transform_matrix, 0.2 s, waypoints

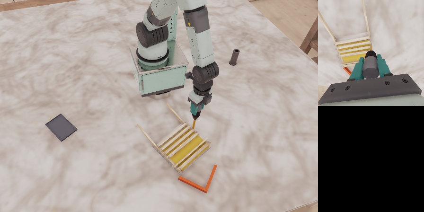R 352 68 200, -2 0 -100, -42 91 1, 36. Camera 901 -280 1010, -59 19 -78, 30 95 0
matrix: -0.906 -0.422 -0.016 0.352 -0.422 0.907 -0.002 0.068 0.016 0.005 -1.000 0.200; gripper: 0.036

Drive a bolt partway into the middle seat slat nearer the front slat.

matrix: -0.906 -0.422 -0.016 0.352 -0.422 0.906 -0.002 0.068 0.015 0.005 -1.000 0.198; gripper: 0.000
